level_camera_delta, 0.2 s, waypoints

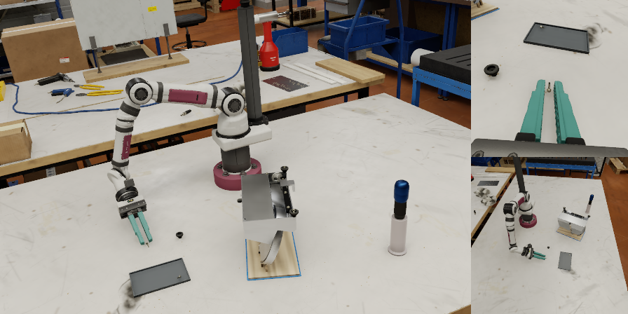R -345 801 1119, 40 48 -78, -89 1 -45, 13. Camera 818, -4 45 89, 99 10 0

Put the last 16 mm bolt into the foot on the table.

R500504500500500500500
